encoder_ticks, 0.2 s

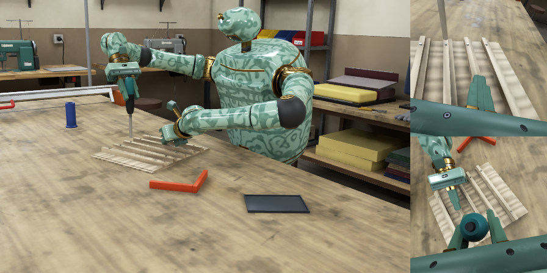R joints 122 32 -85 80 -85 88 -67, 628 -61 187, 0 60 -80, 100 0 0, 29. L joints 103 44 -97 106 -64 37 -65, 543 20 37, 1 -86 -52, -100 0 -1, 0. Torso joints 121. Base. Camera 1255 1238 439, -57 -78 -26, -81 58 2
3432,2409,1082,2958,1086,3045,1287,29,3220,2549,948,3259,1324,2472,1313,0,121,0,0,2048

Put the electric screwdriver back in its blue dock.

3431,2408,1082,2957,1086,3044,1286,1,3222,2545,937,3254,1316,2473,1318,0,120,0,0,2048
